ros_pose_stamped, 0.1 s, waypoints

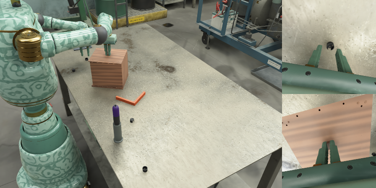R 494 73 963, 0 0 -100, -80 60 0, 7. L 439 423 809, 0 0 -100, 86 -51 0, 36. Base. Camera 11 -1301 1711, 37 71 -59, 89 -46 -1
right_pose: {position: {x: 0.4942, y: 0.0730, z: 0.9630}, orientation: {x: -0.445, y: 0.895, z: 0.001, w: 0.001}}
right_gripper: {position: 0.0070}
left_pose: {position: {x: 0.4394, y: 0.4226, z: 0.8088}, orientation: {x: 0.869, y: 0.494, z: -0.002, w: 0.001}}
left_gripper: {position: 0.0365}
base: {forward: 0.0000, left: 0.0000, turn_left: 0.000}

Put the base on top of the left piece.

right_pose: {position: {x: 0.4932, y: 0.0704, z: 0.9615}, orientation: {x: -0.439, y: 0.898, z: 0.000, w: -0.001}}
right_gripper: {position: 0.0000}
left_pose: {position: {x: 0.4390, y: 0.4231, z: 0.8090}, orientation: {x: 0.873, y: 0.488, z: -0.001, w: 0.001}}
base: {forward: -0.0002, left: 0.0003, turn_left: 0.000}
